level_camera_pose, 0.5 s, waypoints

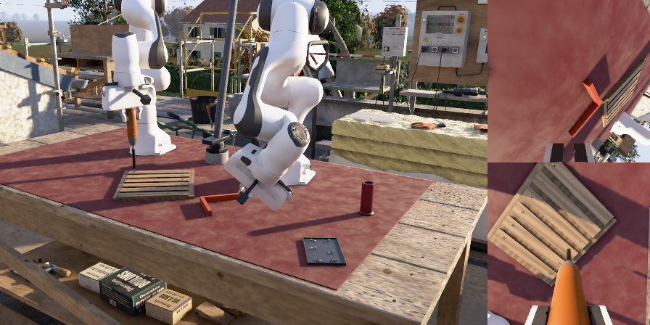R -390 327 1683, 4 100 -3, -68 0 -74, 34. L 8 484 1342, -48 75 47, -76 -61 20, 9. Camera 1341, 0 28 96, 100 -1 0
R403582671504600497432500426034 L502621586452575547424439520009

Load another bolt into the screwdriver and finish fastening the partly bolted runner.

R399587673504600497432500427025 L521625567472592528444461573009
